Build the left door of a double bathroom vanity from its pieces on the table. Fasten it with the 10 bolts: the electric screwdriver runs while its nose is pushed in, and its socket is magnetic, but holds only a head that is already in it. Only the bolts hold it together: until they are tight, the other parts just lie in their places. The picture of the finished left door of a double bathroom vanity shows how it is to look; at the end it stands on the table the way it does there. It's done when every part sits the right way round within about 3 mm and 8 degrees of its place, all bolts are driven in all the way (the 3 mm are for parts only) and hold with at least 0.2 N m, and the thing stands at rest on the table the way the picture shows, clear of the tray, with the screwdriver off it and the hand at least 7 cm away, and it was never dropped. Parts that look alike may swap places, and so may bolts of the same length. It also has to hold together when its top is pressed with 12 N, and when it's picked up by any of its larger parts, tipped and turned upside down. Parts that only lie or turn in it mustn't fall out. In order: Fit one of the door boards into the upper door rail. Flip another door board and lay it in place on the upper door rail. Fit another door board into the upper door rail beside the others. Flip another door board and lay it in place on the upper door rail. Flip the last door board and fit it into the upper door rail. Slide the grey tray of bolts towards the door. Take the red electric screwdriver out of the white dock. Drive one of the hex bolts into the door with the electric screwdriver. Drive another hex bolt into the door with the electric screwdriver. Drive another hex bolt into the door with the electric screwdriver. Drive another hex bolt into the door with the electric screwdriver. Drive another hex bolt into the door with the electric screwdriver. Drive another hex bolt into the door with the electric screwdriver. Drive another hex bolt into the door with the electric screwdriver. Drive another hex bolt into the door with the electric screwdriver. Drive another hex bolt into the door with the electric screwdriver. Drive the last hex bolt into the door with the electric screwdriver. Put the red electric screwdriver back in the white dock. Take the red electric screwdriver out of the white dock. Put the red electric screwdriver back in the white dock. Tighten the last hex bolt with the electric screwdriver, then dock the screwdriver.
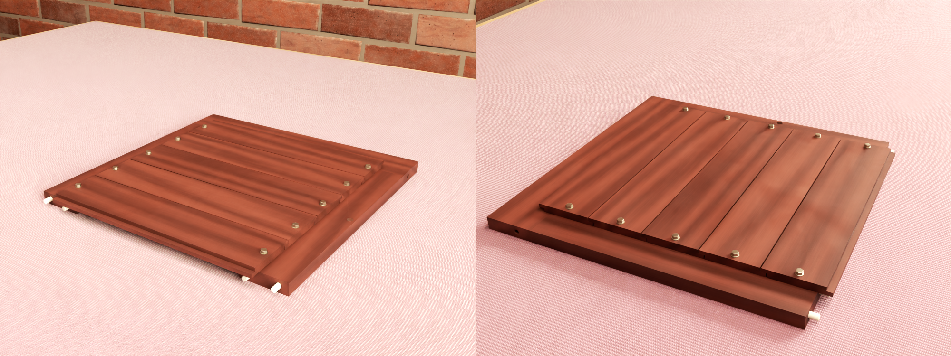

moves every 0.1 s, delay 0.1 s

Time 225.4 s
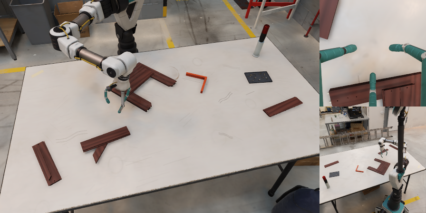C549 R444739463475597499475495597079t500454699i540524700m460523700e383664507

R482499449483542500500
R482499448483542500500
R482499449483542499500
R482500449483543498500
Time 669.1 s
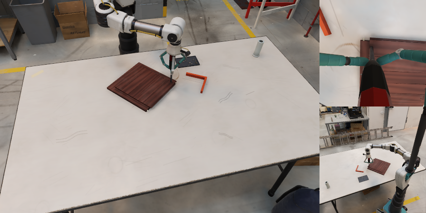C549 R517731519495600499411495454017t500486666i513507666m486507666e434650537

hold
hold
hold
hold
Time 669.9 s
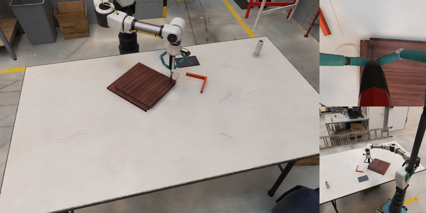C549 R517731519495600499411495454017t500486666i513507666m486507666e434650537

hold
R499505501i484500493m511486490
Ri483503493m509483490
R499506501
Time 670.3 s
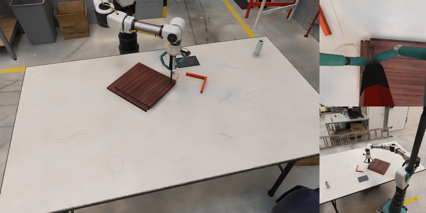C549 R517731519496600499412496454018t500486666i516501666m490511665e433651537

R499507501i483502493
R499508501i483503493m510483490
hold
Ri483503493m509483490
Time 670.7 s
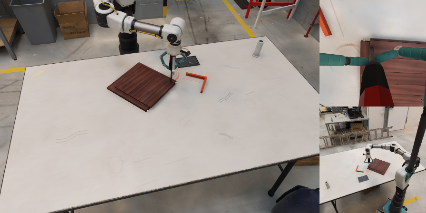C549 R517731519496600499411496454017t500486666i516502666m489511666e433651537

Ri483503493
Ri483504493m510483489
Rm511482489
Rm511483489
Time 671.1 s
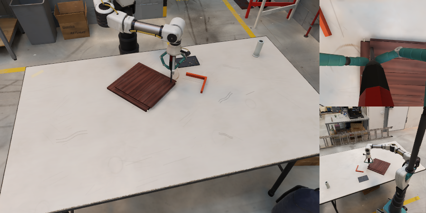C549 R517731519496600499411496454017t500486666i515504666m487510666e433651537

Rm511483489
R498509501
Ri484503493
hold
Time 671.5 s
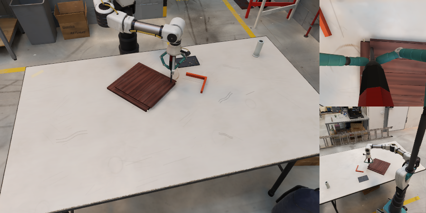C549 R517731519497600499411496454017t500486666i514505666m486509666e433651537

hold
hold
Ri484503493
hold
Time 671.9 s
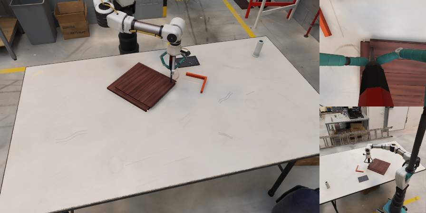C549 R517731519497600499411496454017t500486666i514505666m486508666e433651537

hold
hold
hold
Ri484503493
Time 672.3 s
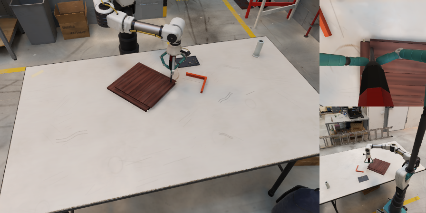C549 R517731519497600499411496454017t500486666i513506666m485508666e433651537

Rm512484489
hold
hold
Rm513484488
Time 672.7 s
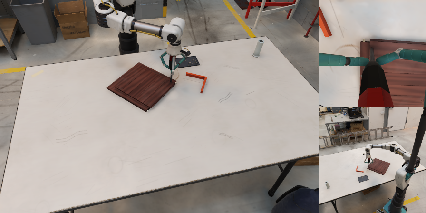C549 R517731519497600498411496454017t500486666i513506666m485508666e433651537

hold
Rm513484489
Rt500510495
hold
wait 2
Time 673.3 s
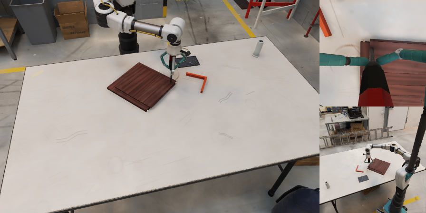C549 R517731519497600498411496454017t500486666i513507666m485508666e433651537

Ri485503494
hold
hold
hold
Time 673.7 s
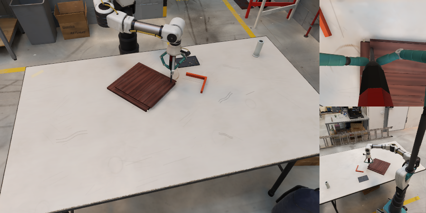C549 R517731519497600498411496454017t500486666i513507666m484507666e433651537

Rm513485489
hold
Rm514485489
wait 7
Rm514486489
hold
Ri486502494
hold
hold
R498506502
R498502502
R498499503500500502500
R499495504498500503500
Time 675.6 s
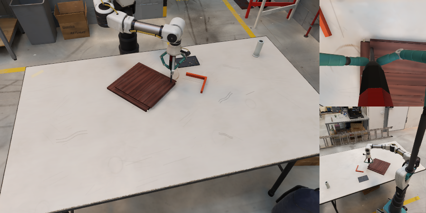C549 R517731519497600499411496454018t500486666i513507666m484507666e433651537

R501495508494500504500m515486488
R503497513488500506500t500510494
R505499517483500508500m516488488
R506500519480500510500i487500494
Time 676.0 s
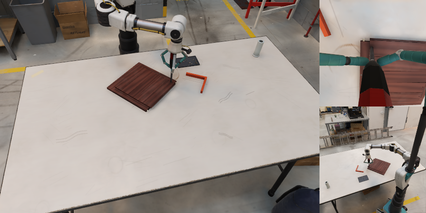C549 R518730521493599491412489455018t500486666i512509666m483506666e435649537

R507501520480500510500
R507502519480501510500m517489488
R505500517482501509500
R504496513485501507500i488499494m517490488
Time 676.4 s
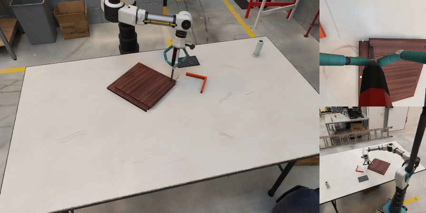C549 R519731525483594470414471459018t500486666i512509666m484506666e444646540

R503490511490500505500m517490489
R502486510495501502500i489498494m517491489
R506485517502502499500
R511487529507504496500i489497494m518491488
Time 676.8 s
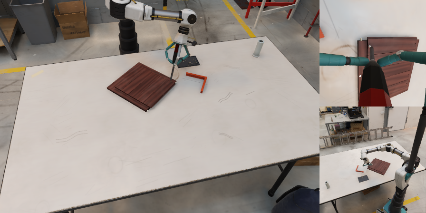C549 R520728527478589460415462463018t500486666i511509666m483505666e450643543

R517488541511506493500
R520489549513507491500i489496494m518491488
R521490552515507490500m518492488
R522490553516507490500
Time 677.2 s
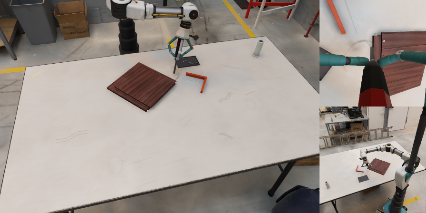C549 R526725540483594472410473465018t500486666i511509666m483506666e452644544

R522490553516507491500
R522491553515508492500m518492488
R522495552514508493500i489495493m519492488
R521501550512507494500
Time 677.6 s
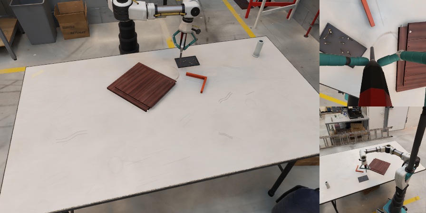C549 R535723560492599491405489470018t500486666i511509666m484506666e455648546

R519506547509506495500
R517511542505505497500
R513509532502504498500
R507506520i489495493
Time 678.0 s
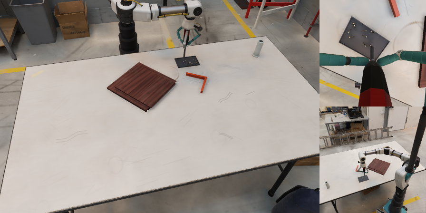C549 R541726573496600498403496475018t500486666i512509666m484506666e458651549

Rm519493487
Ri489494493
hold
hold
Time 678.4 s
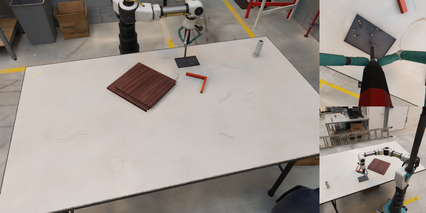C549 R542727576496600499403496477018t500486666i512509666m484507666e460652551

Rm519493487
hold
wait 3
Ri489494493
hold
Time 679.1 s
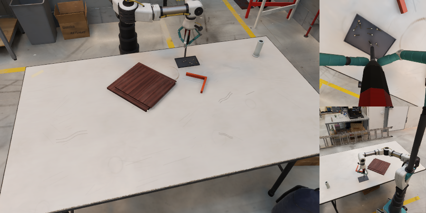C549 R542727576496600499403496476018t500486666i512509666m484507666e460653551

Rm520493488
Rm520493487
hold
hold
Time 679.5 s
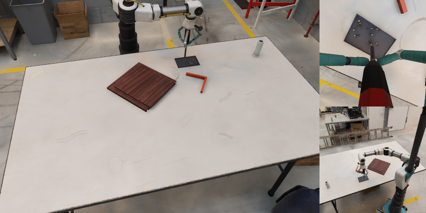C549 R542727576496600499403496476018t500486666i513508666m485508666e460653551

Ri488493492
hold
hold
hold
hold
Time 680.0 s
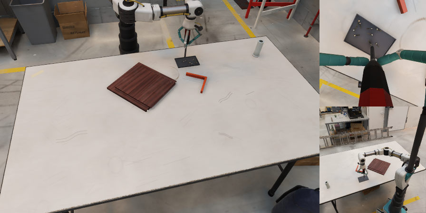C549 R542727576496600499403496476018t500486666i513508666m485508666e460653551

hold
hold
hold
hold
Rm520493487
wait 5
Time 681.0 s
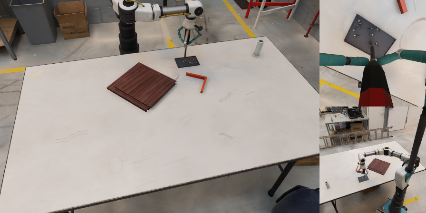C549 R542727576496600499403496476018t500486666i513508666m485508666e460653551

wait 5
R501500501
R502505500501500500500
R503511500t500509495
R504513500502500500500
R504513500
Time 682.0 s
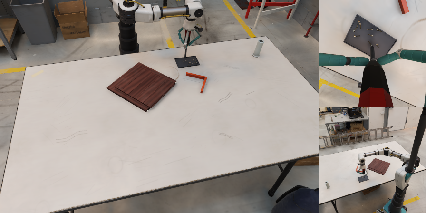C549 R543729575496600500403496476018t500486666i513508666m485508666e460653551

R502510501
R501506501
hold
R500500501
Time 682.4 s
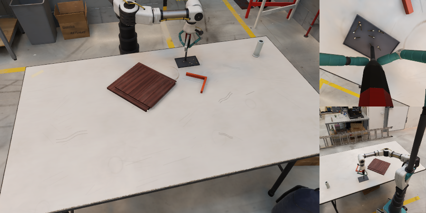C549 R543733575496600501403497476018t500486666i513508666m485508666e460656552

hold
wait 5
Ri487494492
R504499504500495500500
R509499509500487499500
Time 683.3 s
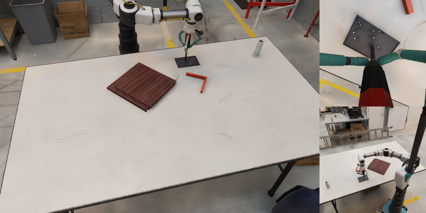C549 R543733575496600501403497476018t500486666i513508666m485508666e460656552

R514499513500479499500
R516499516500476499500
R517499517499474500500
R517499516499474500500
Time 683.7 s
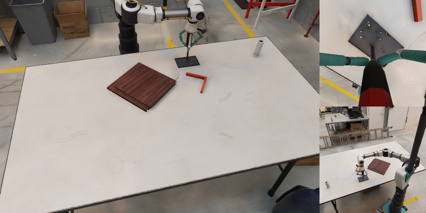C549 R547733578497600500409497459018t500486666i513508666m486508666e464655554

R517499516500474500500
R517499516500475500500
R516499515500476500500
R515499514500478500500
